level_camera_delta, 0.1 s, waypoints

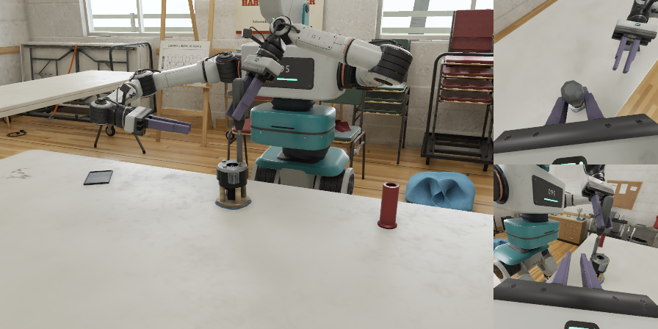R -185 328 1281, 98 19 -5, -6 0 -100, 23. L -37 262 1175, -52 81 -26, -45 0 89, 33. Base. Camera 515, 0 33 94, 100 1 0

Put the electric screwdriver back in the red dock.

R500500500499500501500 L533478485500500498467 B500500500
